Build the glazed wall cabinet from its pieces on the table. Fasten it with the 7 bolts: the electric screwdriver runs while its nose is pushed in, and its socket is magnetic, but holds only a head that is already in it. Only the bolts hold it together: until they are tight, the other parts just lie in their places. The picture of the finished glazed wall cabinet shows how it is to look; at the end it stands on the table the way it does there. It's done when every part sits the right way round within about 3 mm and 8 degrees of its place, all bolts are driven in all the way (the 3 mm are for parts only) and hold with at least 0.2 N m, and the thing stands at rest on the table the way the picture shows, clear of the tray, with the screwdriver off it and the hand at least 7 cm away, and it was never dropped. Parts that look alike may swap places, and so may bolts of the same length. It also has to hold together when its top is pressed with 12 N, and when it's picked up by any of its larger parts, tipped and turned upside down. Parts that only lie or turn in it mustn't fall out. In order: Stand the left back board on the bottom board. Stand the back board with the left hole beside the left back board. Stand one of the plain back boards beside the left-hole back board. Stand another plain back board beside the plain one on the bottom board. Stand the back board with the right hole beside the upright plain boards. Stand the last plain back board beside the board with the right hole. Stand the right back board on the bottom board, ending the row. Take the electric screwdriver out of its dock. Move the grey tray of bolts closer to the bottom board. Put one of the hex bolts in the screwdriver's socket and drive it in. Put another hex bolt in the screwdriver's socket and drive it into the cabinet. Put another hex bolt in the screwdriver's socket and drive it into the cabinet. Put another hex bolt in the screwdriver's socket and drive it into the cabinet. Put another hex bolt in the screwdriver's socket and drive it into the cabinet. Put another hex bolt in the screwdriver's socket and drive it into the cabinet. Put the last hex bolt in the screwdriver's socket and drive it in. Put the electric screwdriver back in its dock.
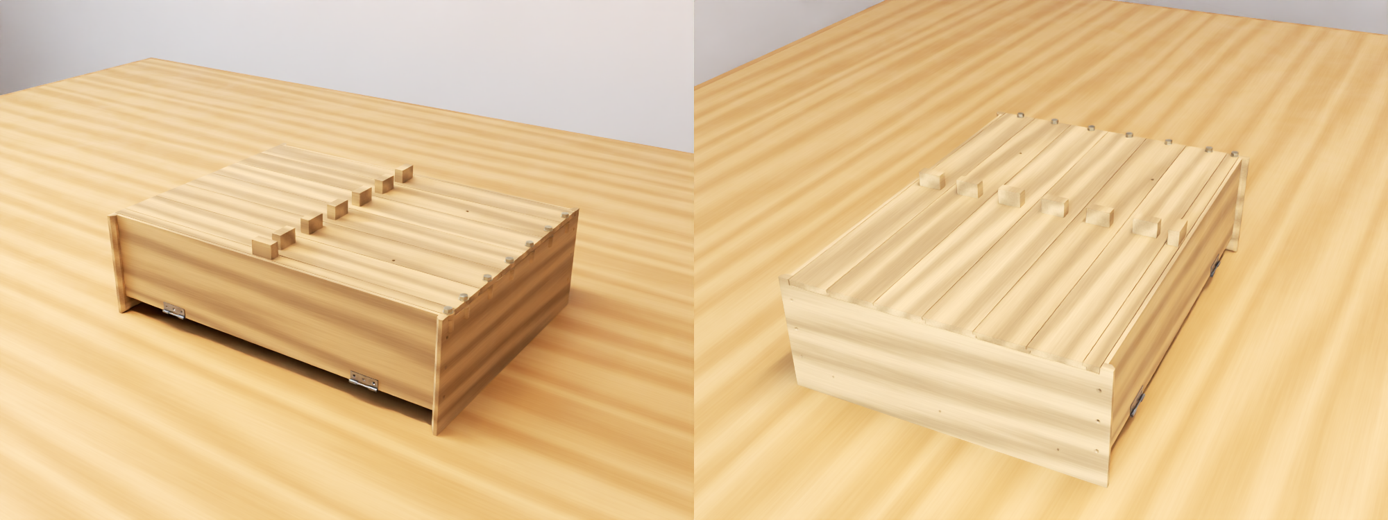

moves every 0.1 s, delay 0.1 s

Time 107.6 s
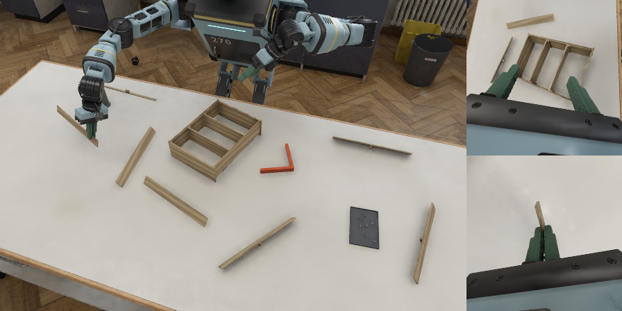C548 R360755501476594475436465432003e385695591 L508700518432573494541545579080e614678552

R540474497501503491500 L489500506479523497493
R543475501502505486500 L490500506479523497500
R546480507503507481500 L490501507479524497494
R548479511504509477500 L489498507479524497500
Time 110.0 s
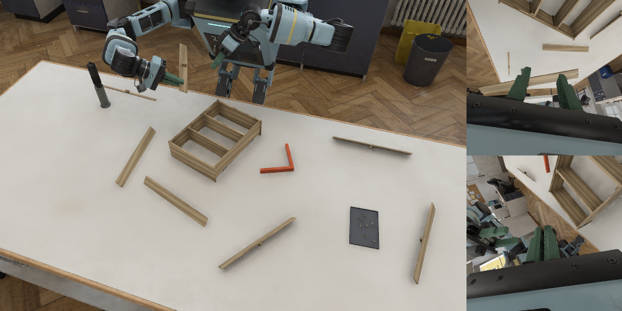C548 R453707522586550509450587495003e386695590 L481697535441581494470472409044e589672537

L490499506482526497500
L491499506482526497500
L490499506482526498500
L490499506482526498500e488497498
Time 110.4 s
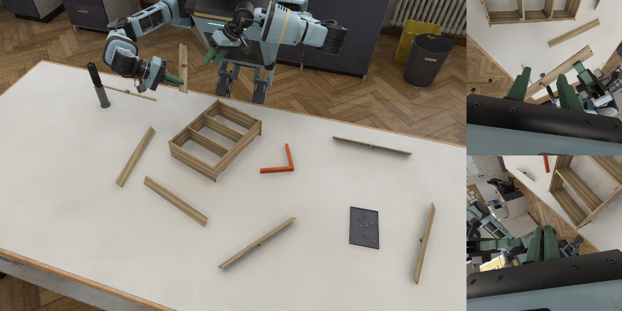C548 R453708522586550509450587495003e386695590 L477697538443582495437453438044e583673535

L490499506482525497500
L490499507482526497500
L490499507482526497500
L491499506482526497500
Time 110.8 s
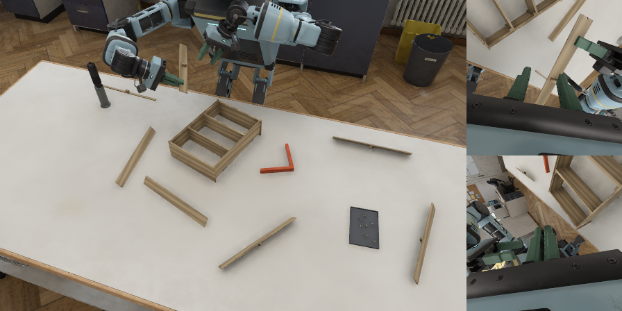C548 R453708522586550509450587495003e386695590 L472697540444583495419445482044e577672534

L491499506483527497500e488498499
L490500506483527497500
L490500507483526498500
L490499507483526498500
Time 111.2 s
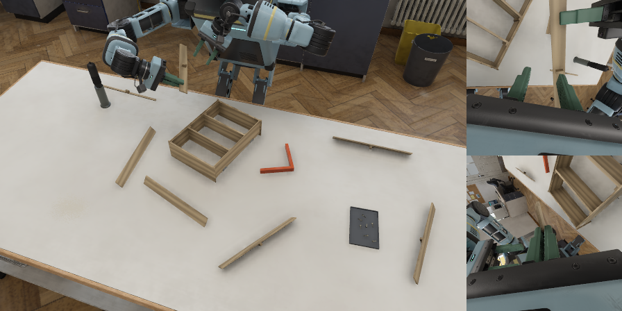C548 R453708522586550509450587495003e386696590 L468696543447584495419450530044e571671533

L490499506483527497500e486497499
L490499505483527497500
L490499505484527497500
L490500506484527497500
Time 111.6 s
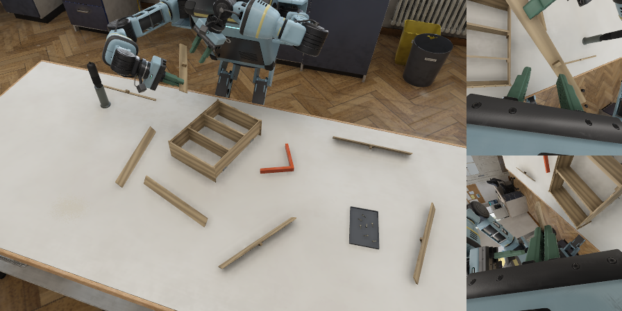C548 R453708522586550509450587495003e386695590 L464696546448585495438467571044e565671532

L490499506485526498500e487497501
L491499506487522498500
L493499505489518498500
L495500503491514499500
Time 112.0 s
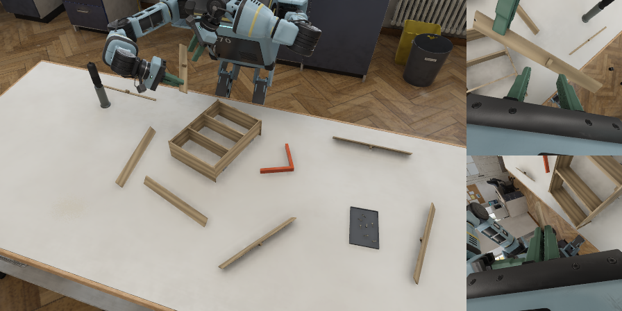C548 R453708522586550509450587495003e386696590 L460696548450586495469487594044e559670532

L496501502494511499500
L497500502496508499500
L498500501497505500500
L499500501498503500500
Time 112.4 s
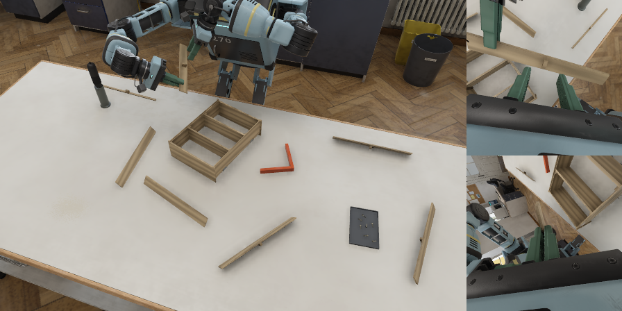C548 R453708522586550509450587495003e386696590 L458696550451587495487498599044e556671532

L500500501499502500500
hold
hold
hold
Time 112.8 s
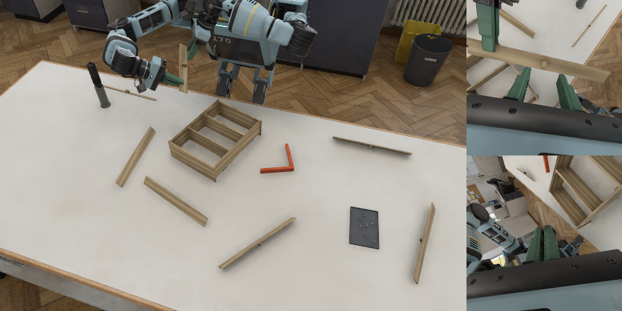C548 R453708522586550509450587495003e386696590 L458696550450587495490500599044e556671532

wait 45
L499501500500500500487
L496508499499500500500
L492516499499500500483
L490519500
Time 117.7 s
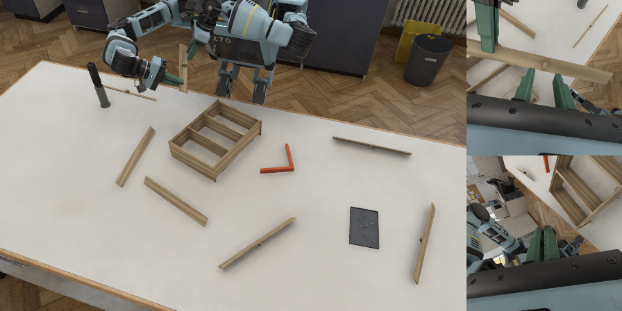C548 R453708522586550509450587495003e386696590 L456698550450587495490500599024e555671532

L490518499499501500500
L492515499
L493511499e496502500
L495508499
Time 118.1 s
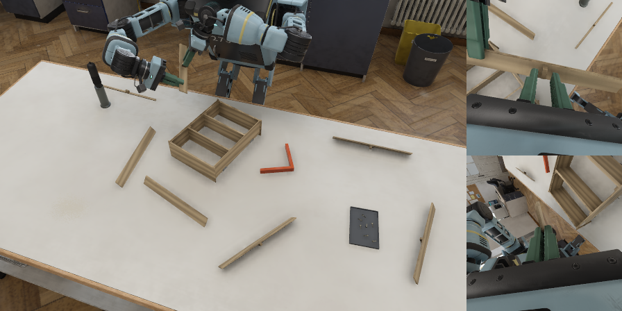C548 R453708522586550509450587495003e386696590 L452705549450587494491501600022e552675531

L497505499500500500503
hold
L499502500500500500497
hold
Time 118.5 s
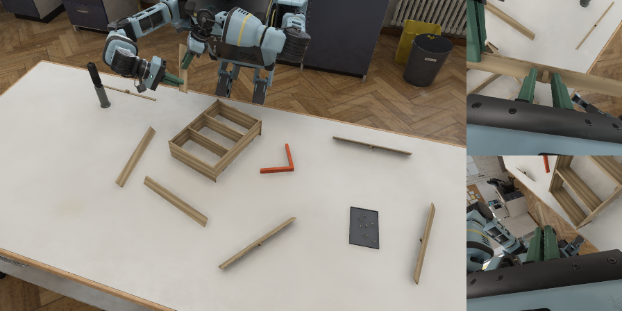C548 R453708522586550509450587495003e386696590 L451707549450587494491501600025e551676531

L499501500
L500501500500500500479
hold
L500500500
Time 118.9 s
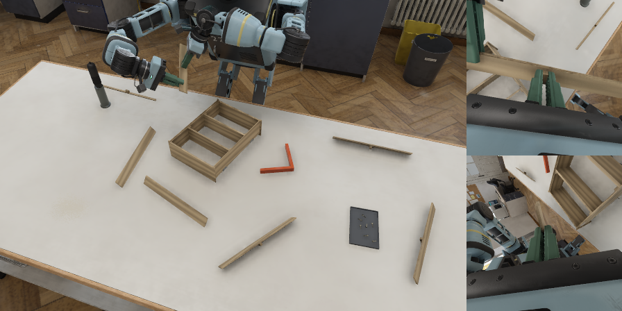C548 R453708522586550509450587495003e386696590 L451708549450587494491501600007e551676531

R500500500501500500500
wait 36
R500500500500500500520
hold
hold
hold
hold
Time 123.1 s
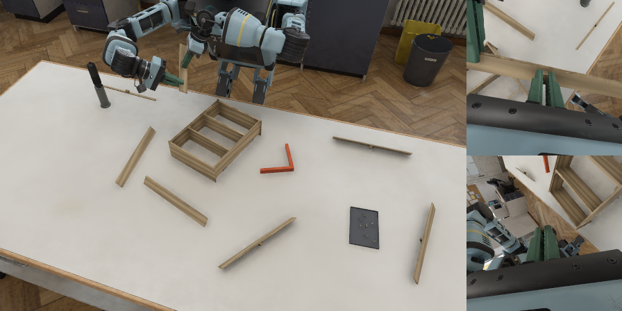C548 R453708522586550509450587495007e386696590 L451708549450587494491501600006e551676531

hold
R499499500
R495497500
R488493500
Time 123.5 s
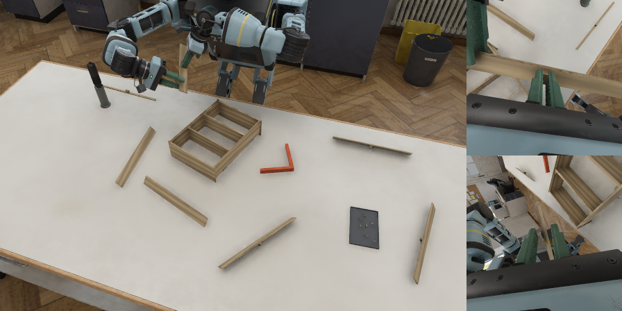C548 R452708522586550509450587495023e386696590 L451708549450587494491501600006e551676531

R479489500498500500500
R472485500495498500503
R474488508487495501500e488493512 L501502498503495499500
R480494519479491502500 L502505495506489498500
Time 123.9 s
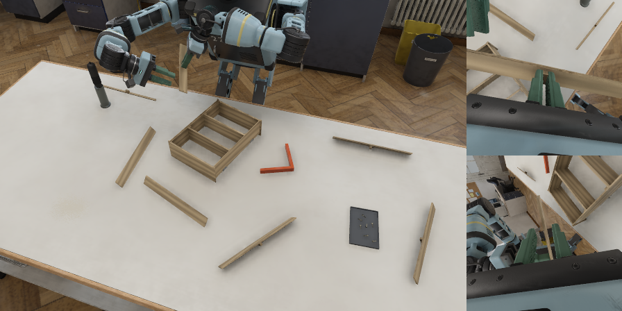C548 R443703522586550508450586489026e385694591 L451708549450587494490501599006e551676531

R486499525474489503500 L503509493509483497500
R490502526473488503504 L505512490512478495500
R492502526474487503500e479505527 L505512488514474495500
R492503526474487504500 L505513489513473495500
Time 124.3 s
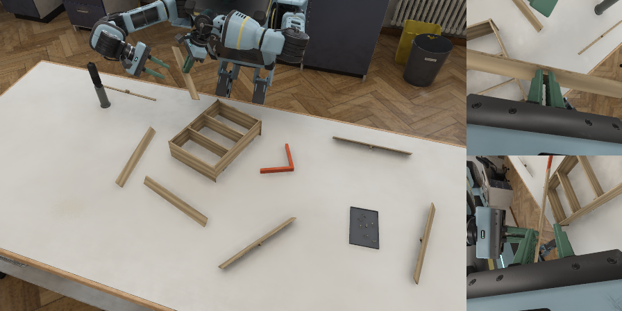C548 R437702533583556501452572449030e375695602 L453712545457590495462487592006e550676531

R492502526474487504500 L505513490512473495500
R492502526475487505504 L505512490512473495500e498499501
R492502526475486505500e486504526 L505512489511473495500
R493502526475485506500 L506511489510472495500
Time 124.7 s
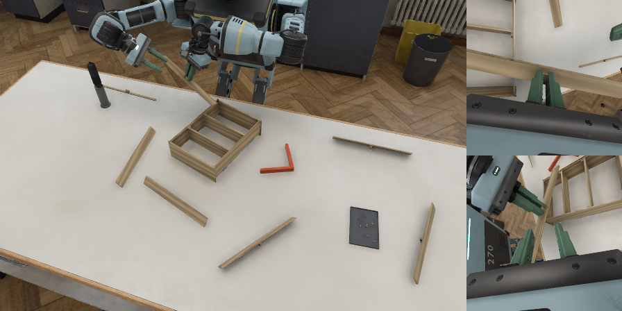C548 R434704544579561494462542418034e367698614 L455718541466594496427476564006e549677531

R493501527475485507500 L506512489509472494500
R492504527476486507505 L505514489509472494500
R492503526477485507500 L504513490508472495500
R492502525477484508500 L505513489508471494500
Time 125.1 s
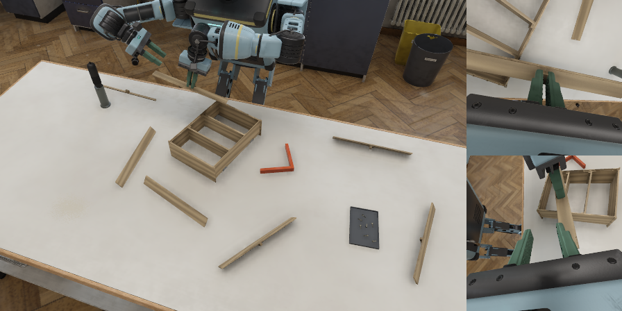C548 R430705556575565487480504402039e362700626 L457723536475597497406477524006e548677531

R492502525477484508500e493499529 L506513489507471494500e495499501
R491503525477484508503 L506513489506471494500
R492502523480486508500 L505512489505471494500
R493503520483488508500 L505513489505471494500
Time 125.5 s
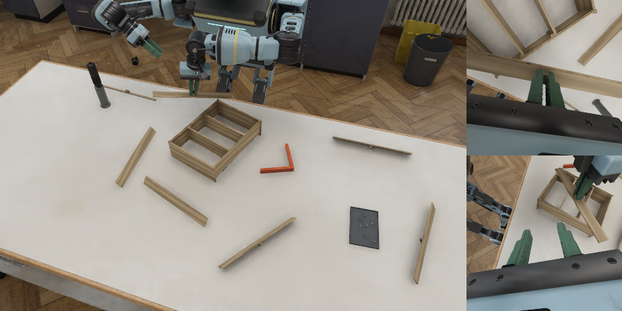C548 R427706567570568481505468405042e358700639 L460729531485599498403485479006e545678531

R495502515486490506500 L506513489504471494500e494499501
R497501512490492505500e499498515 L506512489503471494500
R498500508494494503500 L504511490502474495500
R498501505497497502504 L504513491502477495500e494502501
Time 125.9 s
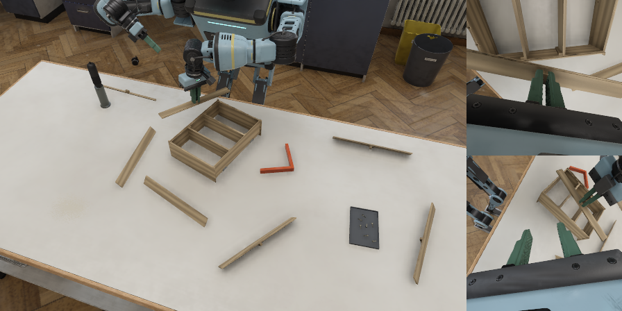C548 R425706573567571477521452415042e357699649 L462735526495600500421495439006e542678532

R499499502498499501500e500499503 L503511492501482496500
R500501501499499500497 L502515495500487497500
L502517498500492498500
L500512499500496500500e499502500
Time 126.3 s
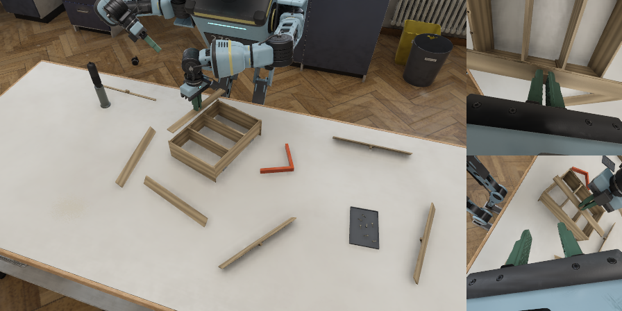C548 R424706574567571477524450417043e357700650 L463740523500600500439500421006e540681532

Re500499500 L500511500
L500507500
L499503499
hold
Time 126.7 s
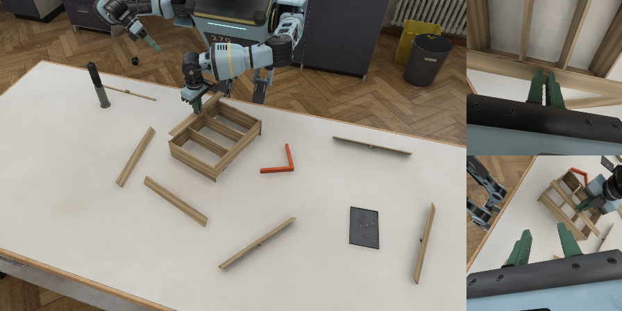C548 R424706574567571477524450417044e357700650 L463744523500600500440500420006e539682532

L500501499
hold
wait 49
L500503501
L499509501
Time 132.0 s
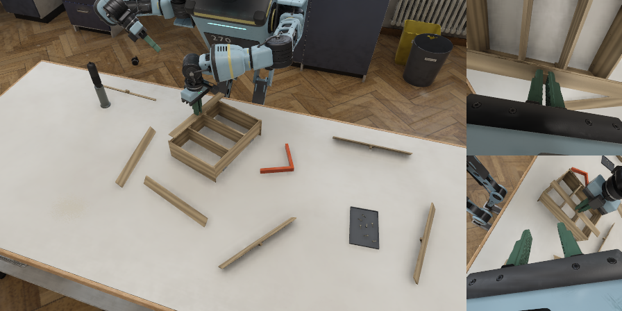C548 R424706574567571477524450417044e357700650 L463745523500600500440500420006e539682532

L499513501
L500514502
L500514503
L499514502
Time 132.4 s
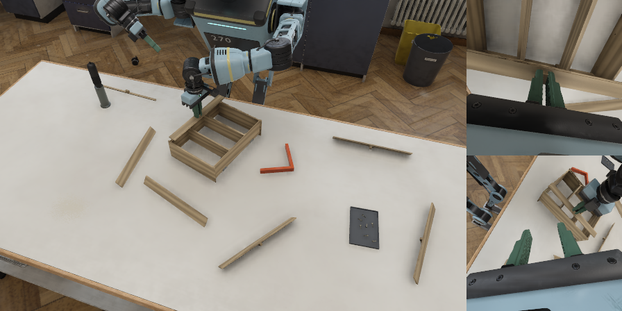C548 R424706574567571477524450417044e357700650 L463750524500600500440500420006e539685531

L499511501
L500508500
L501506500
L500504500
